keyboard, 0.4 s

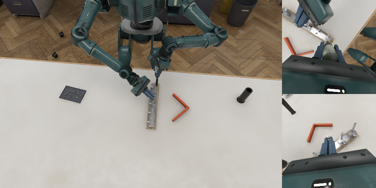R 38 927 536, 70 56 -45, -55 1 -84, 3. L 64 864 667, -25 97 -6, -21 0 98, 32. Base. Camera 1035, -3 86 52, 100 3 0

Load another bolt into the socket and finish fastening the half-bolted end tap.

R> x3 L> r26 x32
